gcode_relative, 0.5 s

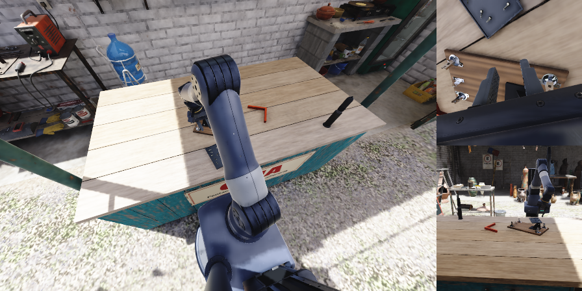R 545 29 864, -15 -26 -96, 16 95 -28, 34. Base. Camera 10 132 1469, 54 -18 -82, -31 -95 0

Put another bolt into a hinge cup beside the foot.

G91 G1 X-35.8 Y1.6 Z-6.4 A-1.4 B14.9 C13.7 S36.1
